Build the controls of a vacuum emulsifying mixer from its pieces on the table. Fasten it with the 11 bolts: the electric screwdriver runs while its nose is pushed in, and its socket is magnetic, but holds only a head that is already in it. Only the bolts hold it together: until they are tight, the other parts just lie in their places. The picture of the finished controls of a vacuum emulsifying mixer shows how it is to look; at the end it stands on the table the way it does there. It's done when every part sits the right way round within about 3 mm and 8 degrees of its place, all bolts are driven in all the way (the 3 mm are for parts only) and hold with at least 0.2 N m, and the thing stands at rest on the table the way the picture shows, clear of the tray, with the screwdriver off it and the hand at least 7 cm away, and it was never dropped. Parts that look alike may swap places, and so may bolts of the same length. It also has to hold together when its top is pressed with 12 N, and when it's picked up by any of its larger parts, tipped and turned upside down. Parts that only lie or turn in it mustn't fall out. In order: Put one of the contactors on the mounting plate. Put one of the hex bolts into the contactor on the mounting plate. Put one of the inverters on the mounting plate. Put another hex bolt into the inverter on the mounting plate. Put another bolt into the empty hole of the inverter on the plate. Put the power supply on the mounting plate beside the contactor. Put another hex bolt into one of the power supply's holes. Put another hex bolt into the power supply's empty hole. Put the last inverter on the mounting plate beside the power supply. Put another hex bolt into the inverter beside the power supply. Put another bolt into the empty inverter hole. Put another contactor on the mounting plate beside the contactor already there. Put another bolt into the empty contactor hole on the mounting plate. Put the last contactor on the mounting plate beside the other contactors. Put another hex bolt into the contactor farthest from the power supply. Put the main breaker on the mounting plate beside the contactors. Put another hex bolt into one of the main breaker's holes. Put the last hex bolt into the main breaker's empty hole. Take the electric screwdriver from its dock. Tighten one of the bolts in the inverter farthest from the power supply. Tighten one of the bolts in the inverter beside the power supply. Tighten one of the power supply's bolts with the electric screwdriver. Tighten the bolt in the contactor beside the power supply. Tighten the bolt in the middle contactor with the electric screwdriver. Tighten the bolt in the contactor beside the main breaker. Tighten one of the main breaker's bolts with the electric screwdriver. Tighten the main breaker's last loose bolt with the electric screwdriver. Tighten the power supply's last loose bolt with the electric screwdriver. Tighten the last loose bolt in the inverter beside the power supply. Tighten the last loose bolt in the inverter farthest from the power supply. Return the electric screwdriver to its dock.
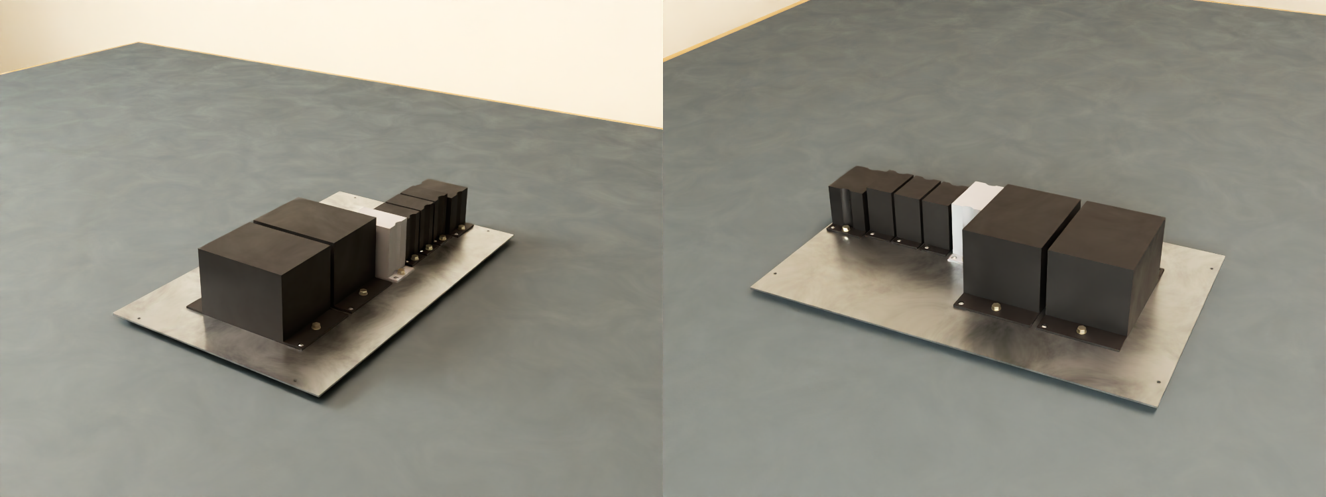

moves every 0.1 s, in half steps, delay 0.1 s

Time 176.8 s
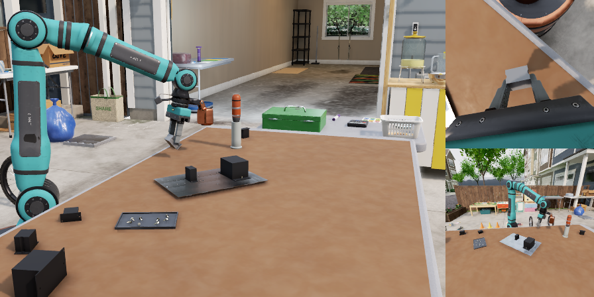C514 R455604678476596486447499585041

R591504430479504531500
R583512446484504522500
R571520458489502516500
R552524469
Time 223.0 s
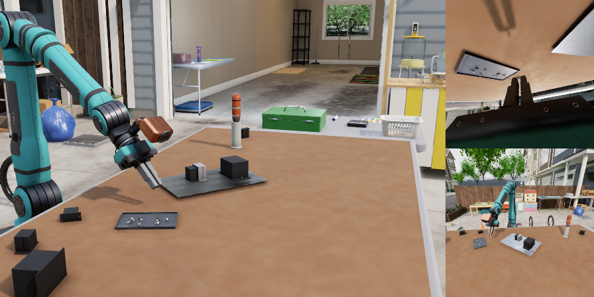C514 R454604554557575467549501587006

R473502549509458516500
R471502550507458516500
R473502549505458517500
R473500549504458518500
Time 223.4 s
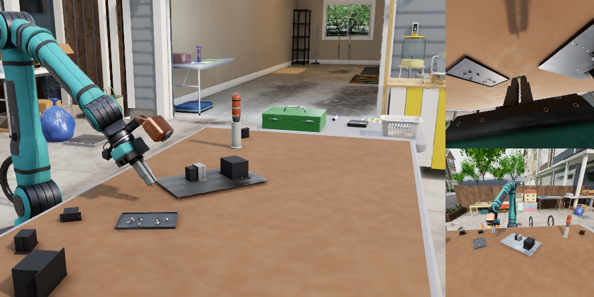C514 R450605562556581485525500597006

R475500548504458518500
R475500548502456519500
R475500548502458519500
R475500548500458520500
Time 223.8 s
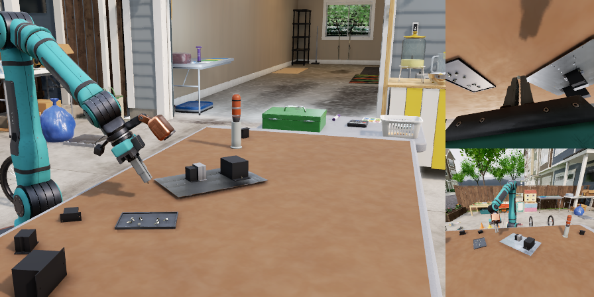C514 R445605571549587500499501600006

R478500549499458518500
R480500550497458519500
R482500549497458519500
R484500548495458518500
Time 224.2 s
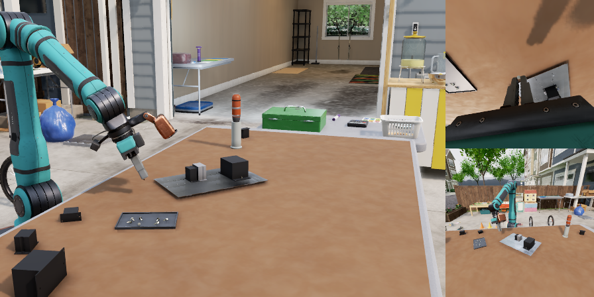C514 R441605581536593511469500595006

R486500548494458516500
R488500547492458517500
R492500547492458517500
R494500546491458515500
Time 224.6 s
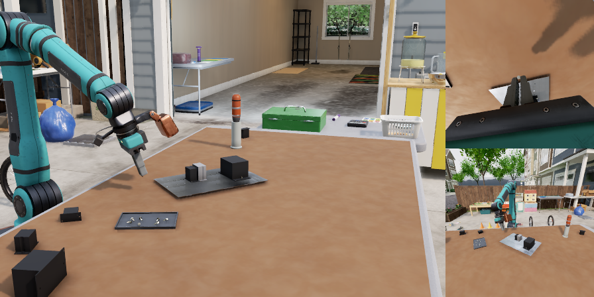C514 R439606588524596514448501585006

R497500547491458515500
R499500548489458514500
R503500547488458512500
R504500544488458512500
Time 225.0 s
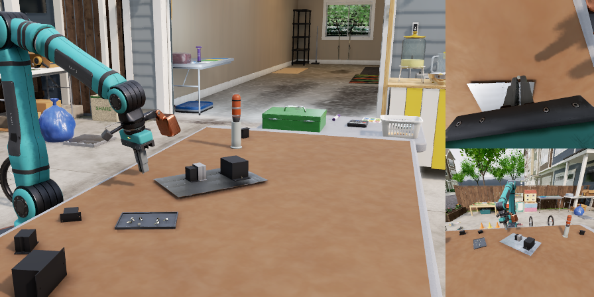C514 R439606597512599512427500569006

R508500542487458510500
R511502541485458511500
R515500539484458509500
R519498538485458506500
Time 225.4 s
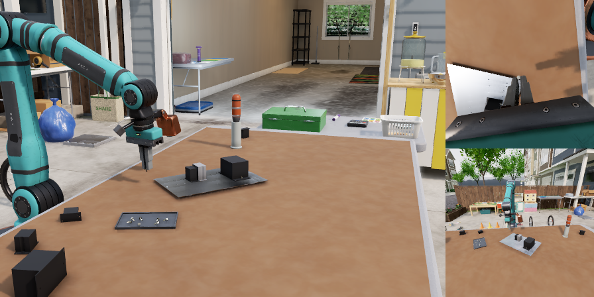C514 R441607604502600504412500547006

R522496534485460505500
R525498533485460505500
R530498528485460505500
R535498526484458503500
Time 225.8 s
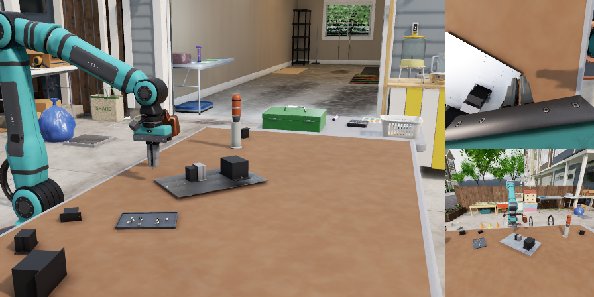C514 R445607611499600494403500522006

R538496523483458501500
R540496522483458501500
R542496517482458499500
R544498516481458497500
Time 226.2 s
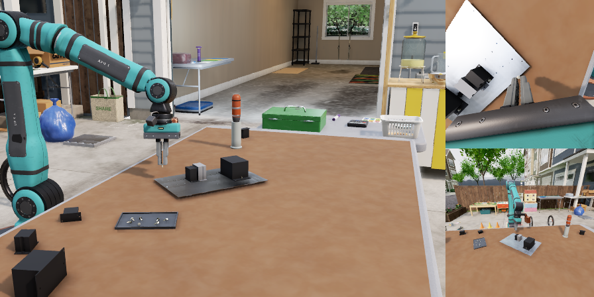C514 R452606615501599484400500496006

R545498513483458496500
R547498512483458496500
R551500513484460494500
R554504514486462493500
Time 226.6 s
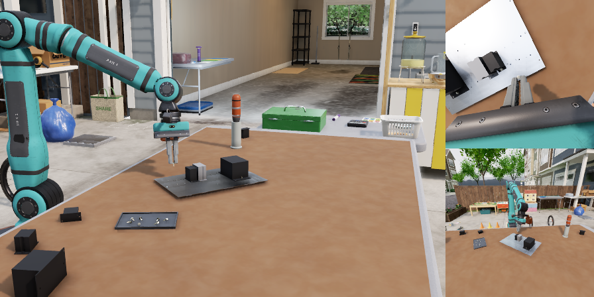C514 R461606617508596474405500470006

R558510514489468494500
R559516516491476495500
R547522512494486496500
R529526507
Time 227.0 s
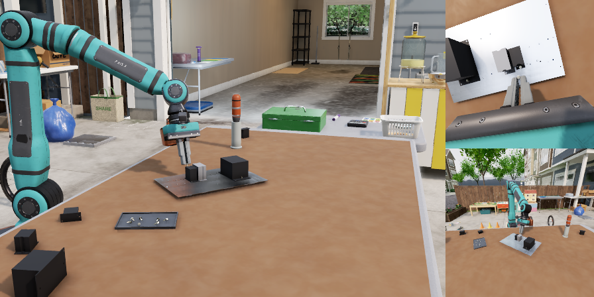C514 R472609620516594469412500452006

R514518503
hold
hold
R498496501500498500500
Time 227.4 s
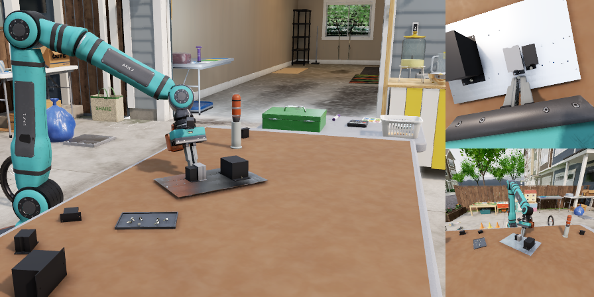C514 R475612620518593469413500451006

hold
R497498499
hold
hold
hold
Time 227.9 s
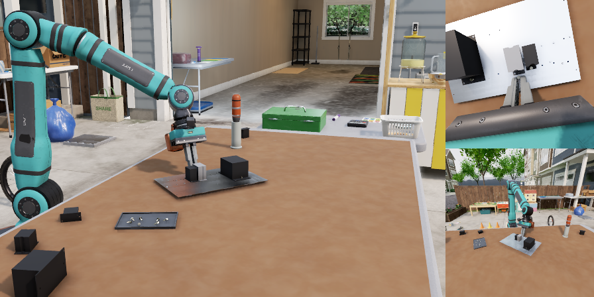C514 R475612620518593469413500450006

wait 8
R502504495
R505512487
R505516487
R502516490
R500512496
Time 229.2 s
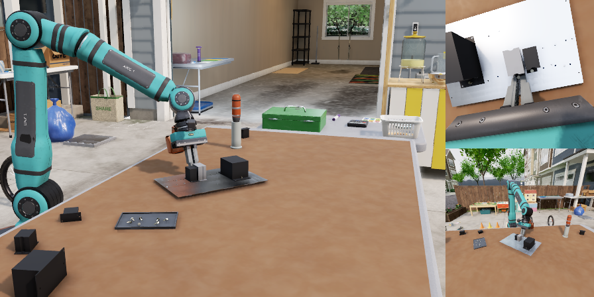C514 R476615618518593469413500450006

R499510498
hold
hold
R500500500
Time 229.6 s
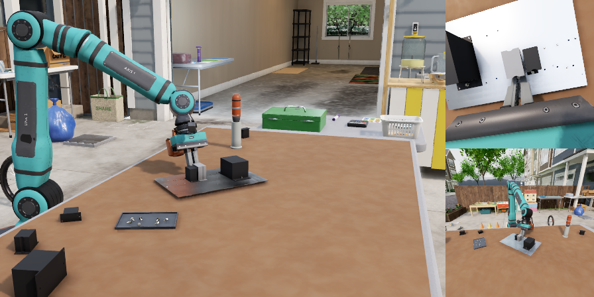C514 R476616618518593469413500450006

hold
hold
hold
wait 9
R498498501500500500514
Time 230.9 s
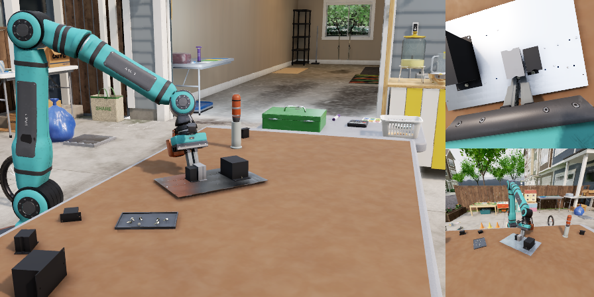C514 R476616618518593469413500450006

R498498501500500500504
hold
hold
hold
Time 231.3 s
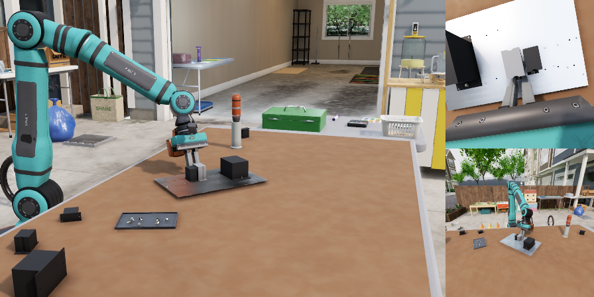C514 R476616618518593469413500450010

hold
hold
hold
hold
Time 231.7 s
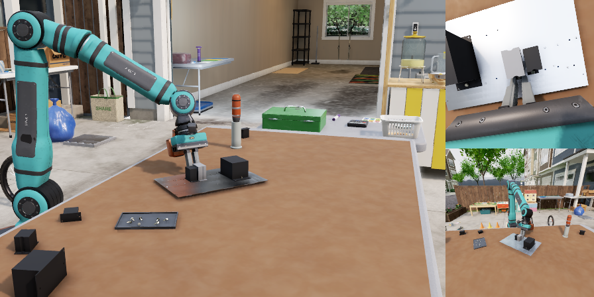C514 R476616618518593469413500450010

hold
hold
hold
hold
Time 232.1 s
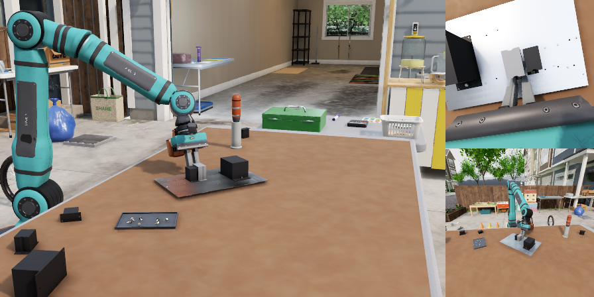C514 R476616618518593469413500450010

hold
hold
hold
hold
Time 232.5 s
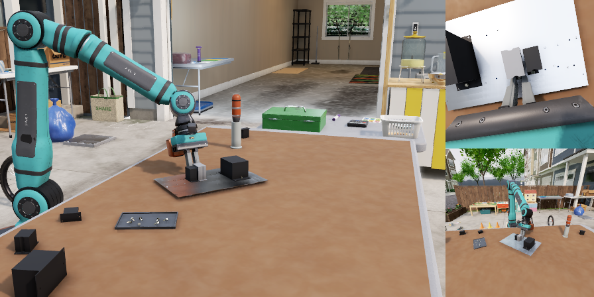C514 R476616618518593469413500450010

hold
hold
hold
hold
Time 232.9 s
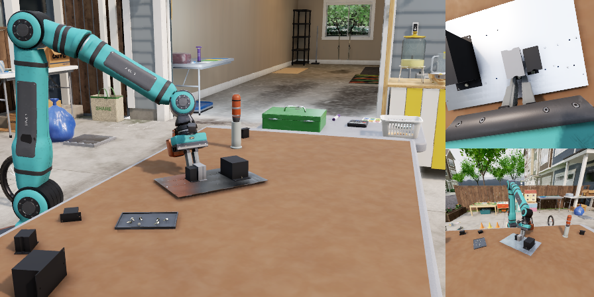C514 R476616618518593469413500450010

hold
hold
hold
hold
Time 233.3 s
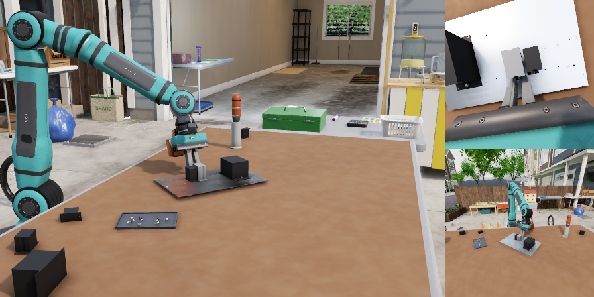C514 R476616618518593469413500450010

hold
hold
hold
hold
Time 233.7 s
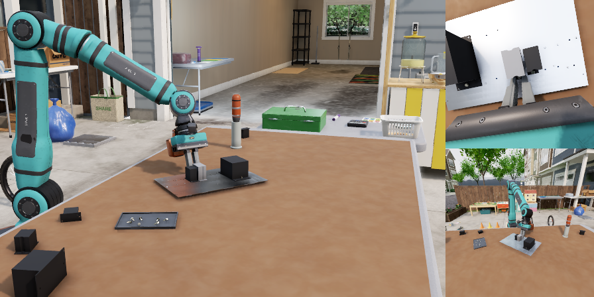C514 R476616618518593469413500450010

hold
hold
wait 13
R496490502
R494474507
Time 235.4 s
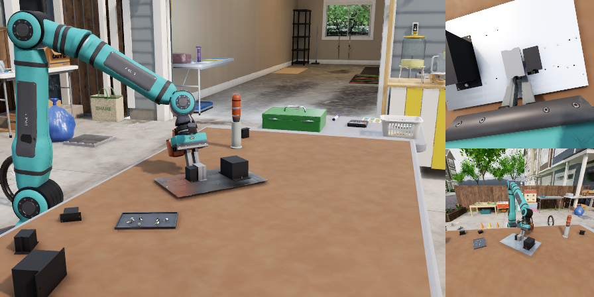C514 R476616618518593469413500450010

R489456509500504500500
R486442508503510501500
R484438503504520500500
R484444494505530502500
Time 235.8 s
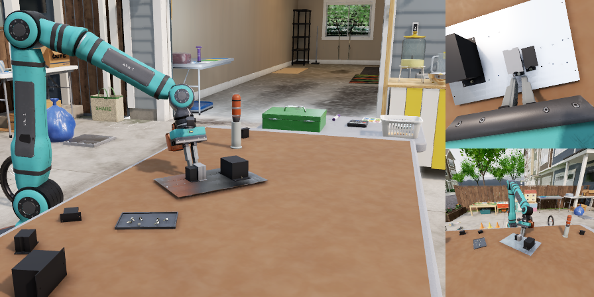C514 R474609620516594469411500454010

R485454487508538503504
R489466479509542505500
R490474476510542502500
R491480475510544502500
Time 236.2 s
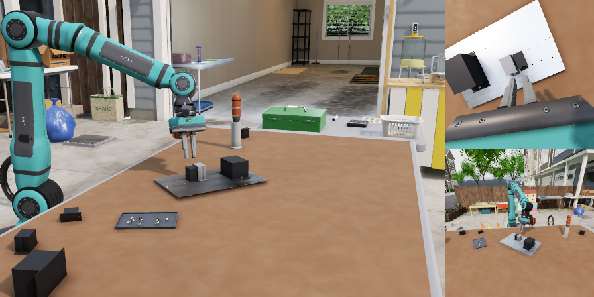C514 R472601617507595471403500476014

R491484474512544501500
R492486473511544500500
R492490473511544500500
R494492472509544500500
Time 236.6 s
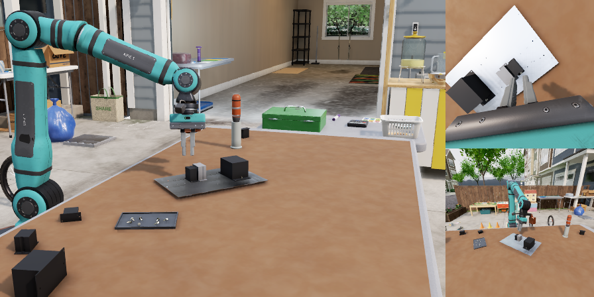C514 R471598612500597477400500503014

R496492471510544498500
R496494471510544498500
R494492472509544496500
R495492474509544496500
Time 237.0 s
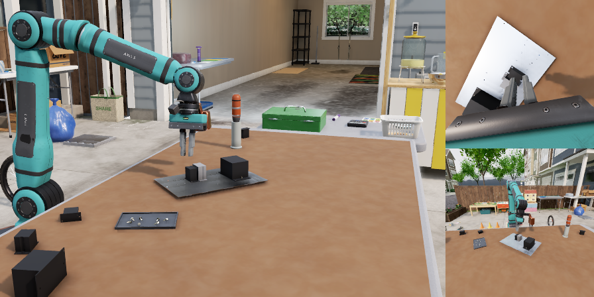C514 R470597607495599485406500534014

R495492474509544496500
R497492473508544494500
R497492473508544494500
R498492470508544492500
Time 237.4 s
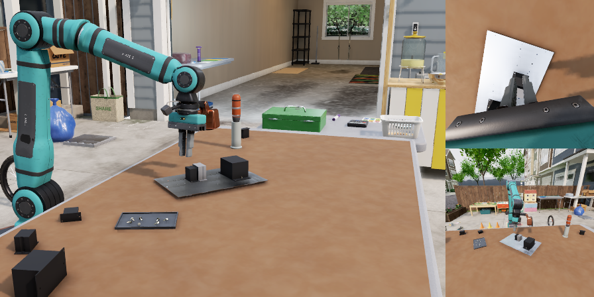C514 R470596602494599492417500556014

R498494470508544492500
R498496470508544492500
R496496471508544492500
R496496471505544491500
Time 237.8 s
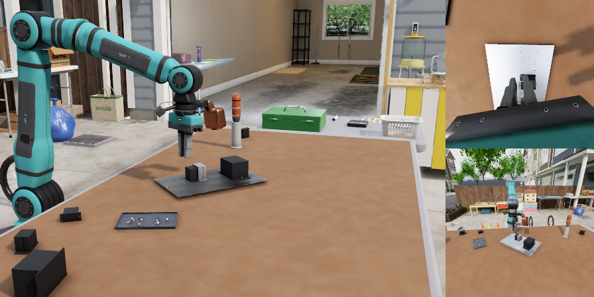C514 R470596597497600498436500577014

R496494471505544491500
R498494470504544489500
R500496470504544489500
R500496470502544490500
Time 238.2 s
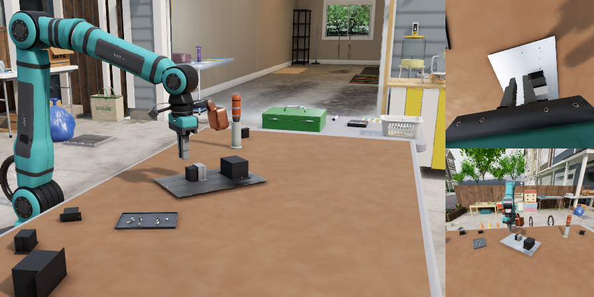C514 R470595591503600502460500592014

R501496471502544490500
R501496471500544489500
R500498470500544489500
R499498468500544489500
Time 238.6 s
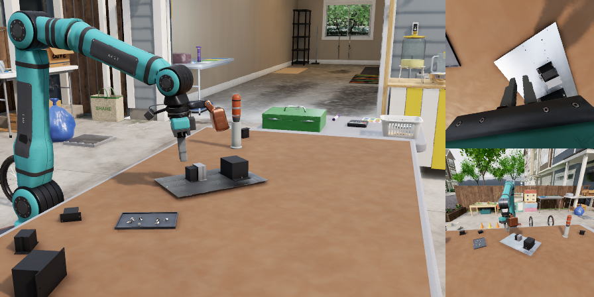C514 R470595586510600501487500599014

R500496465500544489500
R498496466497544488500
R499496468497542488500
R499496468497542488500
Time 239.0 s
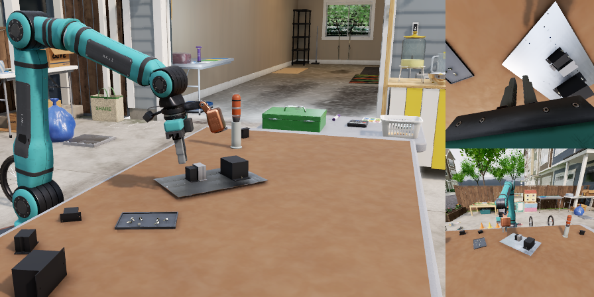C514 R470595579516599498515500599014

R498496466496544491500
R497498464495544489500
R496498465493544490500
R496498467493544490500
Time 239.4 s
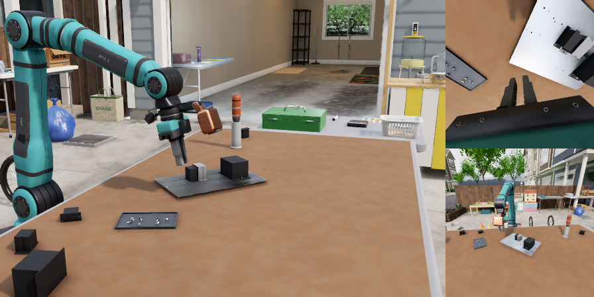C514 R470595573521597491542500591014

R496496467494544492500
R496498467492544492500
R496498467492544492500
R496498465490544493500
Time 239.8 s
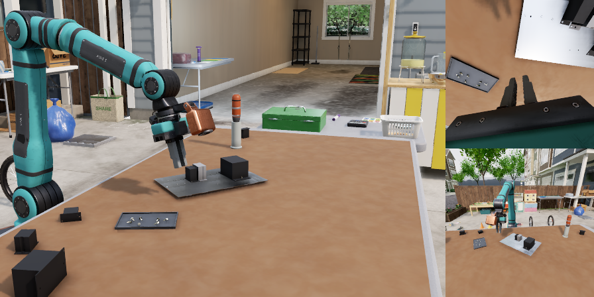C514 R469595567522596481565500576014

R495498463490544493500
R493500464490544493500
R494500466490544493500
R495500467489544494500
